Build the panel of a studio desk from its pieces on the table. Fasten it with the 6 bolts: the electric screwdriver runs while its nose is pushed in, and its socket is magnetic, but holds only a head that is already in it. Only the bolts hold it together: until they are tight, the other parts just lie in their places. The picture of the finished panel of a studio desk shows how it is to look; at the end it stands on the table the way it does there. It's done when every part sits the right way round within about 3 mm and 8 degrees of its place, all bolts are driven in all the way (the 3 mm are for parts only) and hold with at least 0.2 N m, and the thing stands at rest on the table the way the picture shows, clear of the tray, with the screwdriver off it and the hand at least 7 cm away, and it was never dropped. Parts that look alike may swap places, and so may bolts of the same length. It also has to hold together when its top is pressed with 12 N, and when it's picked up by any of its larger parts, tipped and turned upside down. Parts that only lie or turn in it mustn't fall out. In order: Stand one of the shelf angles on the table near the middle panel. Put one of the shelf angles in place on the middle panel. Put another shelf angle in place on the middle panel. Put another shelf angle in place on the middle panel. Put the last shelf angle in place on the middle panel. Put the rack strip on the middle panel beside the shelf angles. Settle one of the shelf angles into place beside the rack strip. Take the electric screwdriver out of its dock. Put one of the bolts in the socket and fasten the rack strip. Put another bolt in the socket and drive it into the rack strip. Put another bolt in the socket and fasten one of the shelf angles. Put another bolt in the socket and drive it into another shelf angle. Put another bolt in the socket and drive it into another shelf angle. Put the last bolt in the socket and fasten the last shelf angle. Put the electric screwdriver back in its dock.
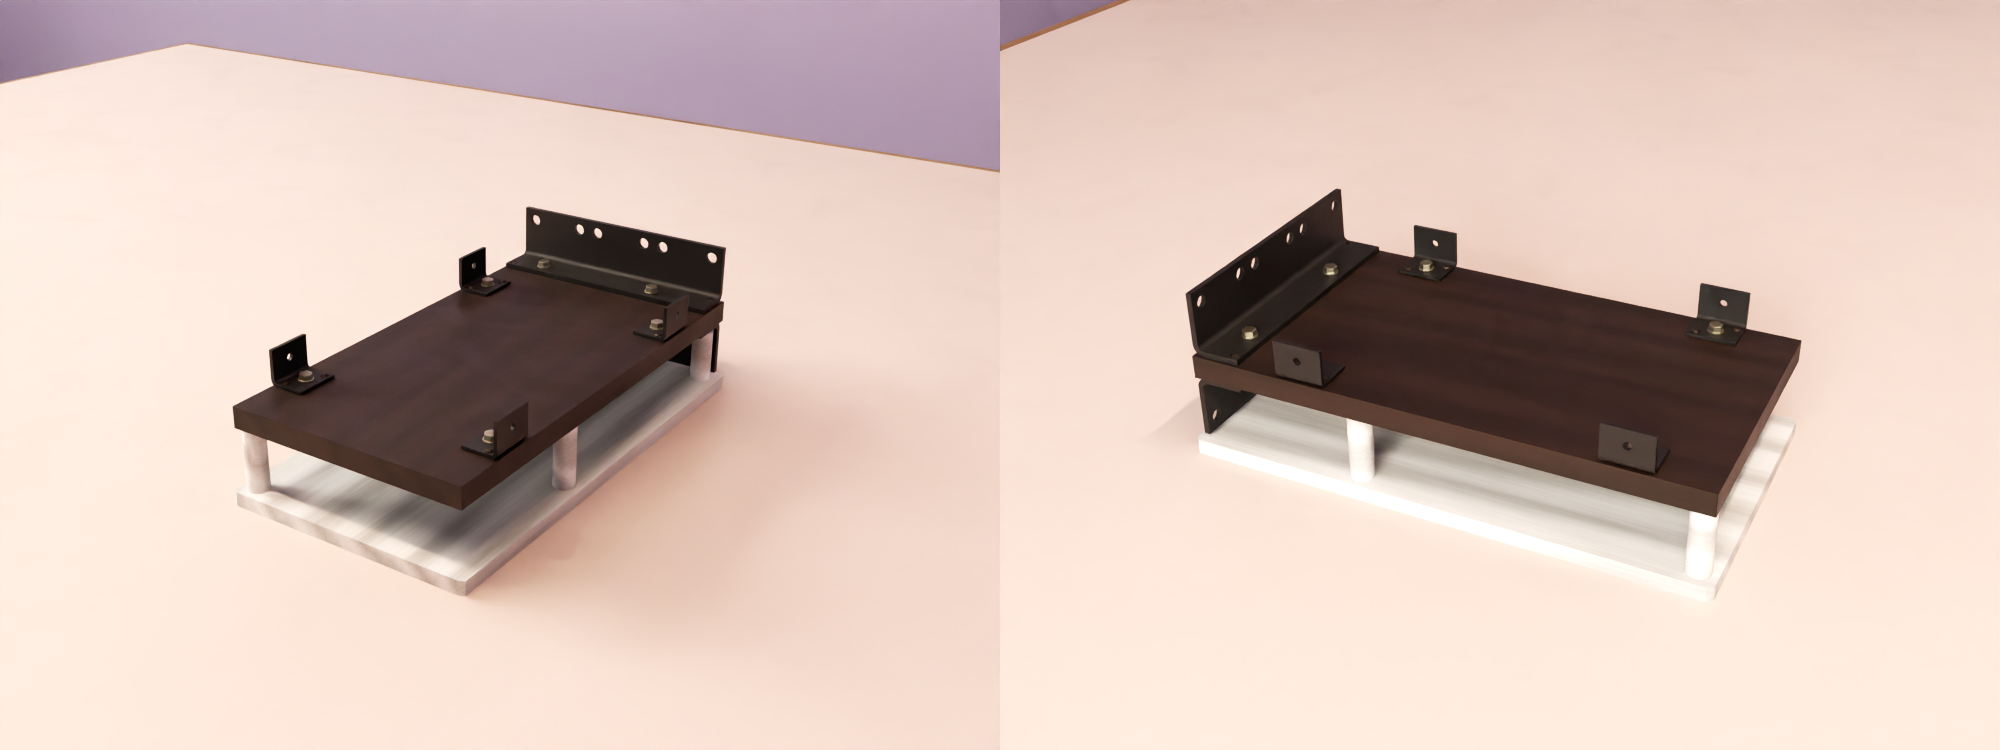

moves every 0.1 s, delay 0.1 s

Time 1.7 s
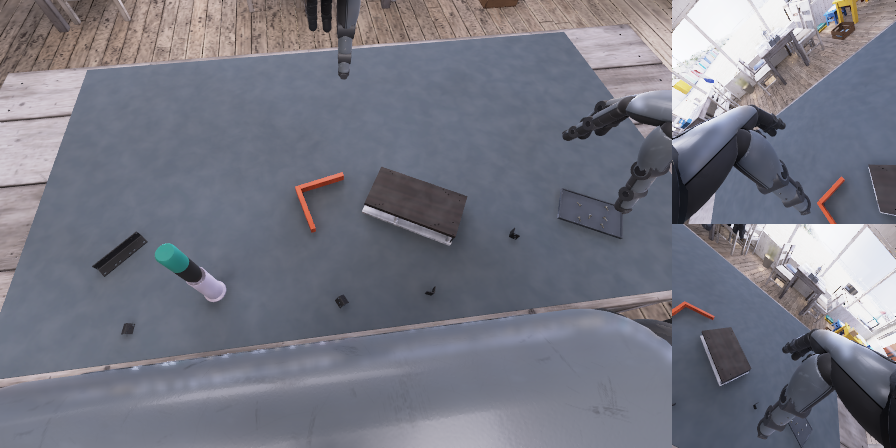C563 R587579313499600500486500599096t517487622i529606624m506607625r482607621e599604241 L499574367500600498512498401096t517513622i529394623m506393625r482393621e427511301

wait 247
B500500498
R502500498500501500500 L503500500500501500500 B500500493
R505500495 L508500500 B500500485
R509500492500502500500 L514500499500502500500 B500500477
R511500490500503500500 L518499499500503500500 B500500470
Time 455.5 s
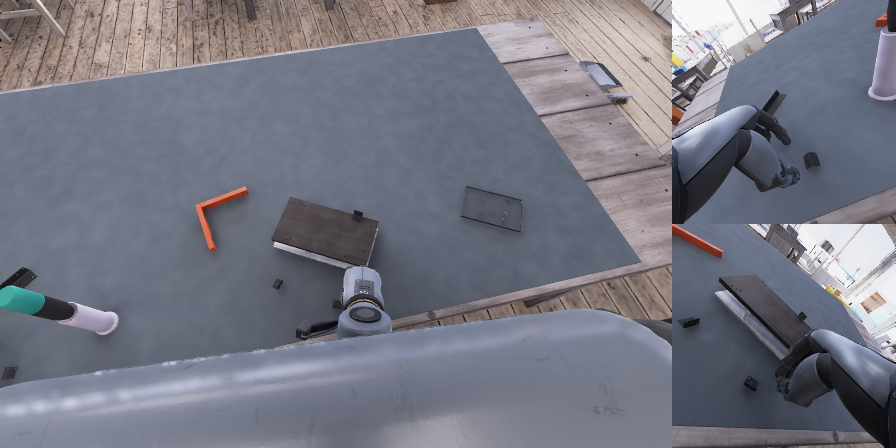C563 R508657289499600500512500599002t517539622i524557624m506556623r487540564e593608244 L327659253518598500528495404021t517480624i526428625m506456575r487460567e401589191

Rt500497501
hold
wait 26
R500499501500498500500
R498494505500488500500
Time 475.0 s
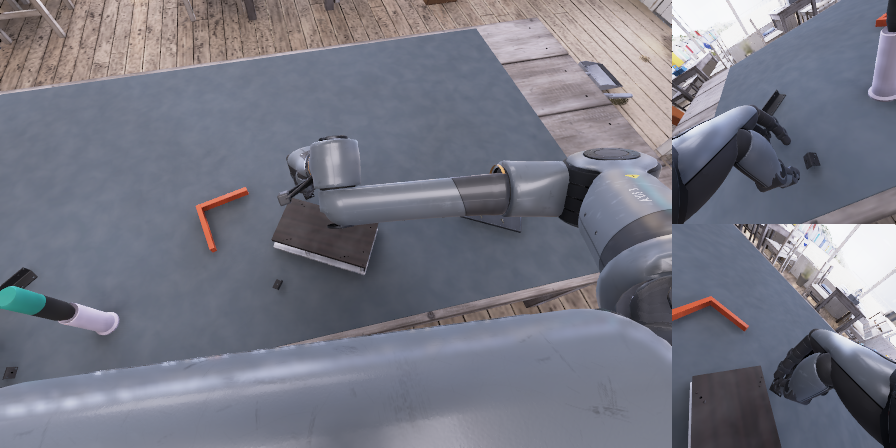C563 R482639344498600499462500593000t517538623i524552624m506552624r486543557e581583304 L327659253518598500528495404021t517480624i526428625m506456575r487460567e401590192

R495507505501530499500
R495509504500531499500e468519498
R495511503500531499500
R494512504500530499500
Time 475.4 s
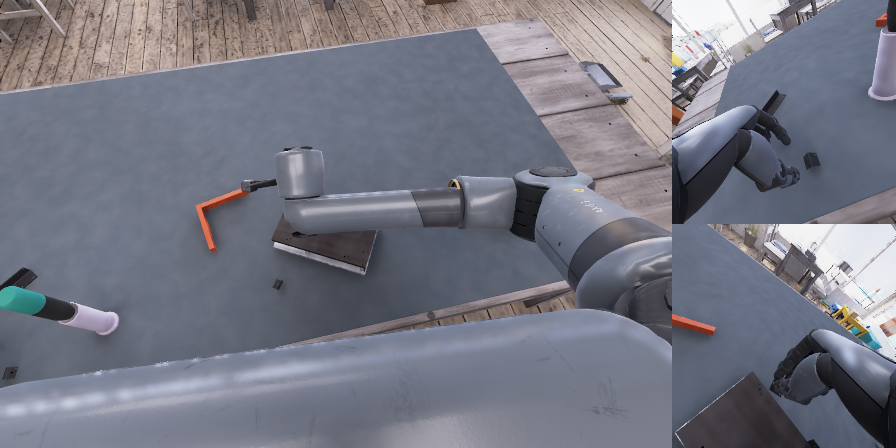C563 R480643347498600500508500600000t517538623i524552624m506552624r486543557e568591303 L327659253518598500528495404021t517480624i526428625m506456575r487460567e401589191

R496516502500521499500
R498519500501510499500
R500514500
R501505499500501500500
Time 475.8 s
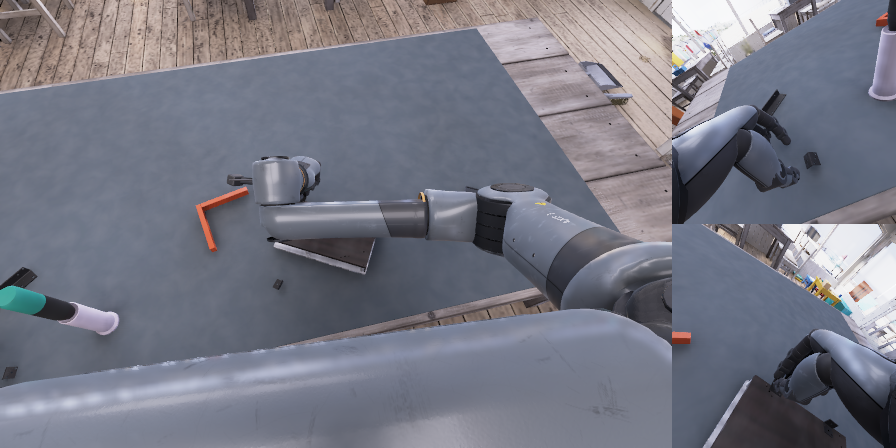C563 R479649348499600500528500596000t517538623i524552624m506552624r486543557e560595301 L327659253518598500528495404021t517480624i526428625m506456575r487460567e401589191

hold
R500500500
hold
hold
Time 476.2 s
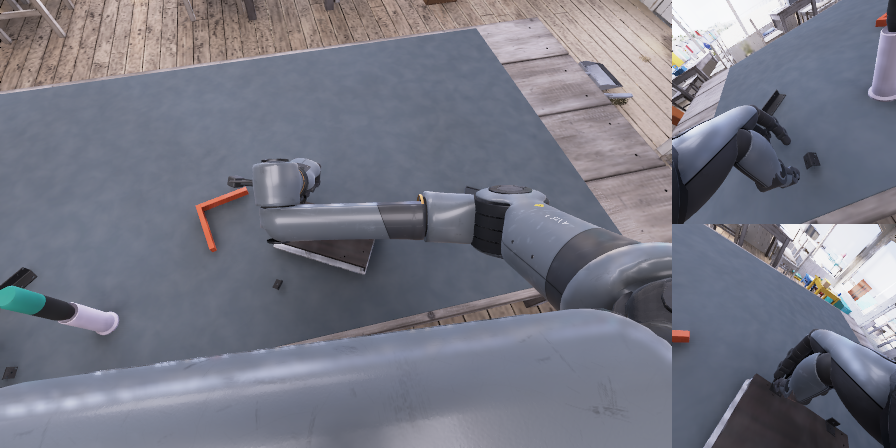C563 R479650348499600500528500596000t517538623i524552624m506552624r486543557e560596301 L327659253518598500528495404021t517480624i526428625m506456575r487460567e401589191

Rm500494497
Ri499492497
hold
hold
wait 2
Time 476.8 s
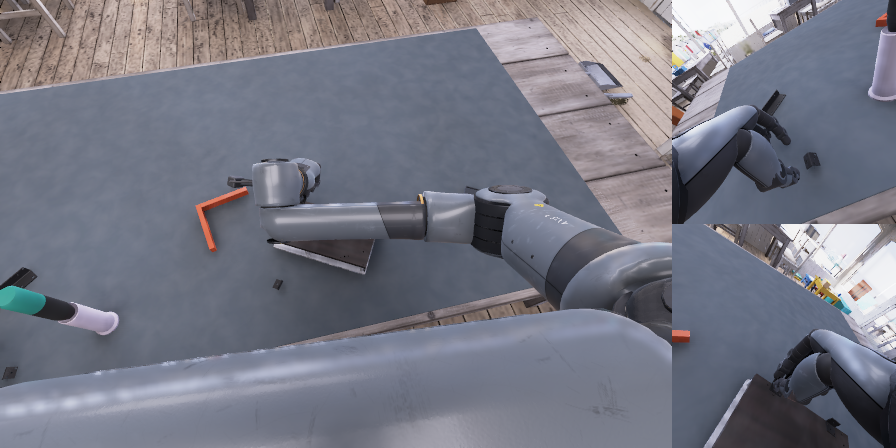C563 R479650348499600500528500596000t517538623i524552625m506552623r486543557e560596301 L327659254518598500528495404021t517480624i526428625m506456575r487460567e401589191

hold
hold
hold
hold
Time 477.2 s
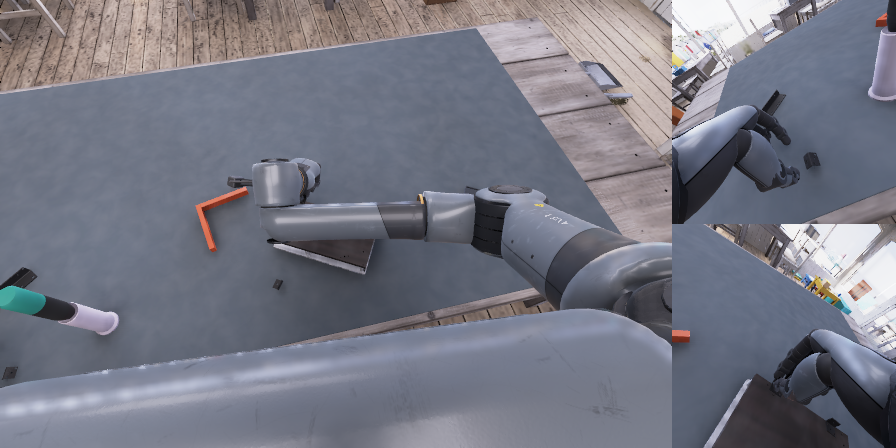C563 R479650348499600500528500596000t517538623i524552625m506552623r486543557e560596301 L327659253518598500528495404021t517480624i526428625m506456575r487460567e401589191

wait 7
Rt502513496
hold
hold
hold
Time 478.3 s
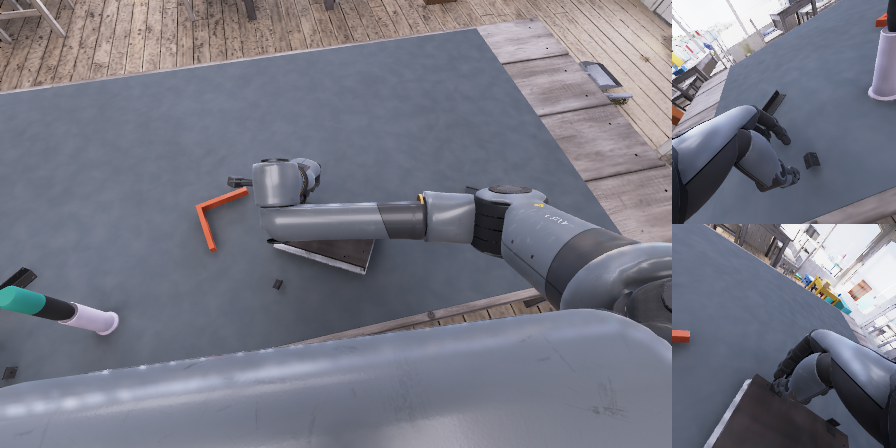C563 R479650348499600500528500596000t517538623i524552625m506552623r486543557e560596301 L327659253518598500528495404021t517480624i526428625m506456575r487460567e401589191

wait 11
R500501500500499500500
R501504501500498501500t501513495e504497502
R502507502500497502500
R501508502
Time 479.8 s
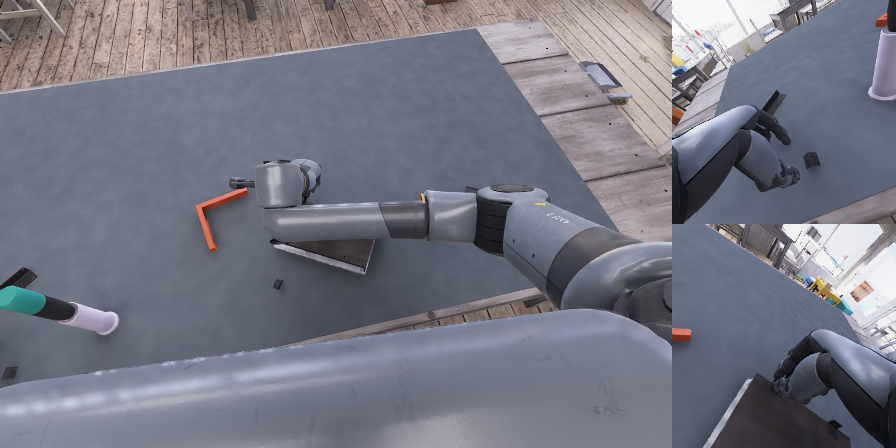C563 R479651348497600500526500597000t517538623i524552625m506552623r486543557e562595301 L327659253518598500528495404021t517480624i526428625m506456575r487460567e401590191

R501507500
hold
hold
R500500500
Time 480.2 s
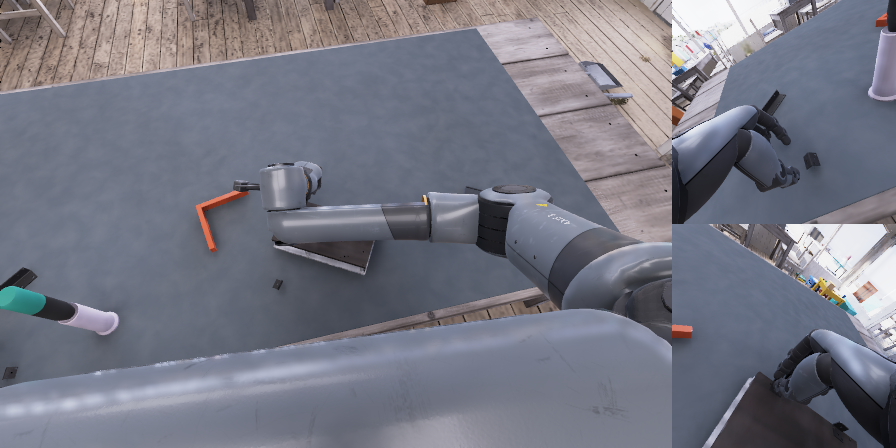C563 R479653348497600500525501597000t517538623i524552624m506552623r486543557e562595301 L327659254518598500528495404021t517480624i526428625m506456575r487460567e401590192

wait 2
R500501500
hold
R500502500
R500503500
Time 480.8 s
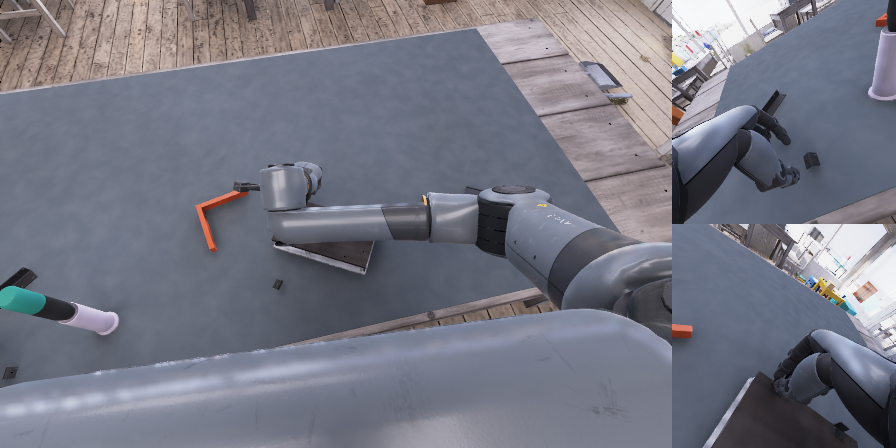C563 R479654348497600500525501597000t517538623i524552624m506552623r486543557e562595300 L327659254518598500528495404021t517480624i526428625m506456575r487460567e401590191

R500503500i499491496
R500502500
R500503500
R501504500
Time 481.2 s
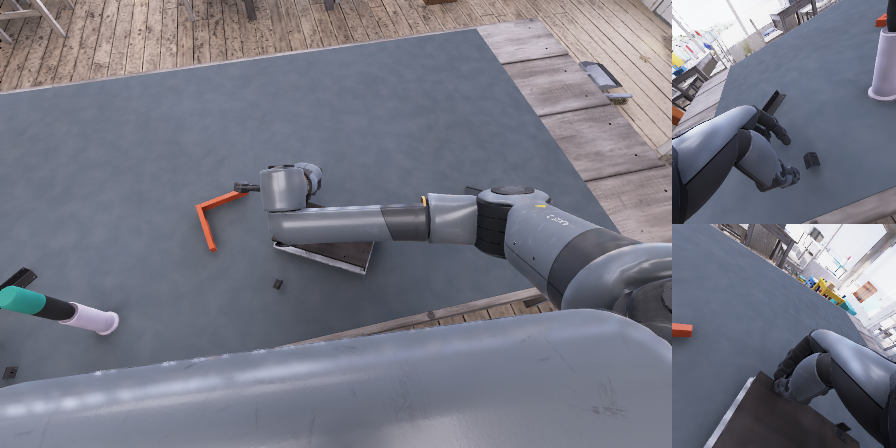C563 R479654349497600500525500597000t516538623i524552624m506551623r486543557e561596301 L327659254518598500528495404021t517480624i526428625m506456575r487460567e401590192

R500500500t502513496
hold
hold
hold
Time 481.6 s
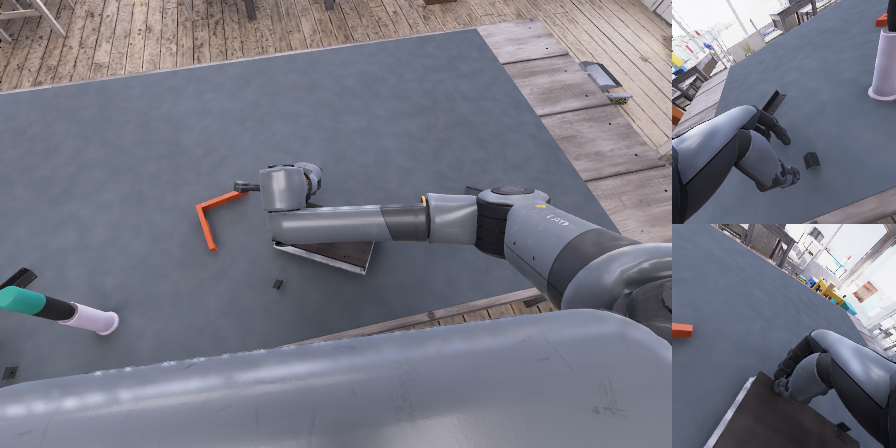C563 R479654348497600500525501597000t517538623i524551624m506551623r486543557e561596300 L327659253518598500528495404021t517480624i526428625m506456575r487460567e401590191

hold
hold
Rt502513495
hold
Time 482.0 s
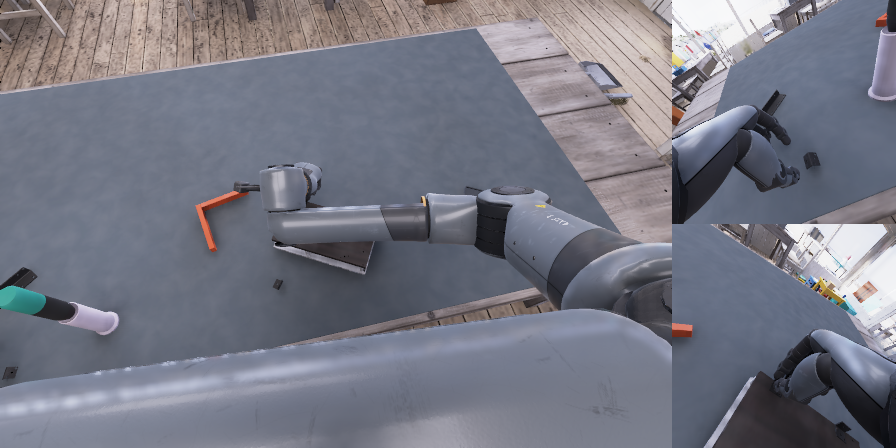C563 R479654348497600500525501597000t517538623i524551624m506551623r486543557e561596300 L327659254518598500528495404021t517480624i526428625m506456575r487460567e401590192

hold
hold
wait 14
R501501500
R501502500
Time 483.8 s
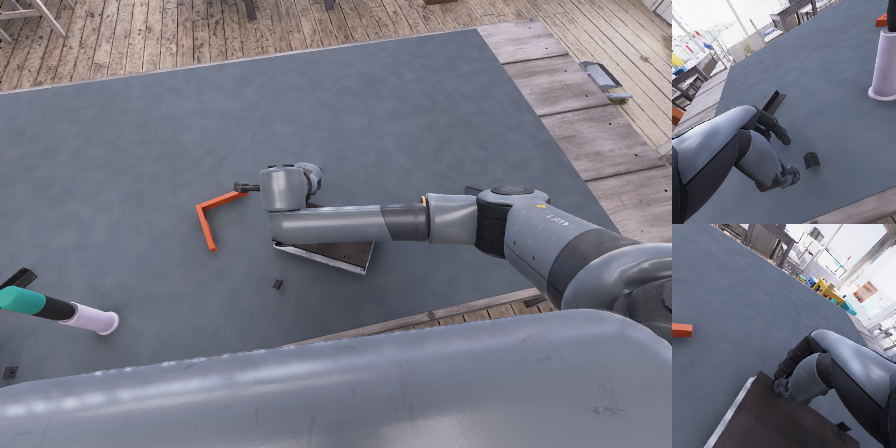C563 R479654348497600500525501597000t517538623i524551624m506551623r486543557e561596300 L327659254518598500528495404021t517480624i526428625m506456575r487460567e401590192

hold
hold
R500502500
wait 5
Re497518480
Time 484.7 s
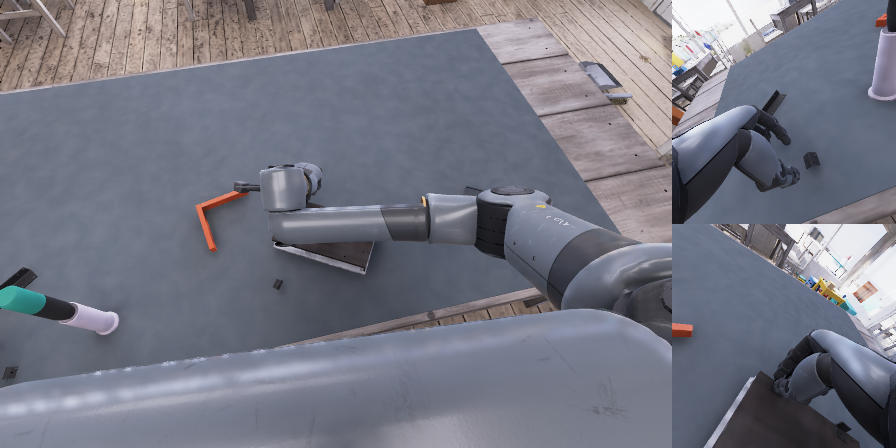C563 R479654349497600500525501597000t517538623i524551624m506551623r486543557e561596300 L327659254518598500528495404021t517480624i526428625m506456575r487460567e401590192

hold
R501501499t502512496i499492497m500495497
R501500500t501505499i500496499m500498499
Rt500499500i500500499m500500499
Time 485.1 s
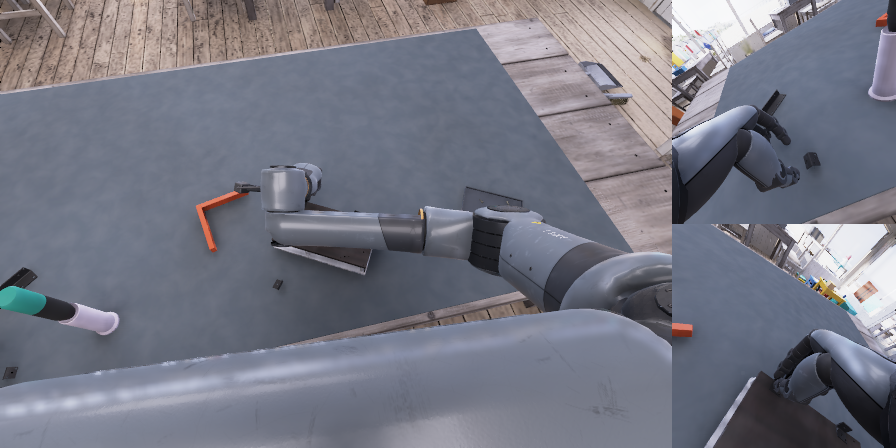C563 R479655348497600500525501597000t517538623i524552625m506552623r486543557e560600295 L327660253518598500528495404021t517480624i526428625m506456575r487460567e401590192

Rt500499500i500501500m500501500
Rt500498500i500502500m500502500
Rt500498500i500502500m500502500
Rt500497500i500503500m500503500
